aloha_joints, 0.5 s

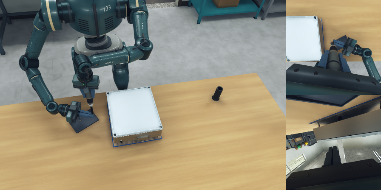R joints 14 35 -38 81 137 -45 72, 463 -94 876, 35 93 -8, -94 35 0, 2. L joints 83 -3 -77 72 79 -100 59, 464 -85 1051, 1 -1 -100, -24 -97 1, 30. Torso joints 467. Base. Camera 1211 -20 1978, -60 16 -79, 21 98 4
[1.449, -0.045, -1.347, 1.265, 1.377, -1.739, 1.035, 0.27, 0.247, 0.612, -0.667, 1.406, 2.398, -0.790, 1.252, 0.02, 0.467, 0.000, 0.000, 0.000]

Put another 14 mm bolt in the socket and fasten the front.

[1.456, -0.048, -1.367, 1.253, 1.394, -1.727, 0.483, 0.00, 0.244, 0.607, -0.659, 1.402, 2.399, -0.798, 1.248, 0.00, 0.468, 0.000, 0.000, 0.000]
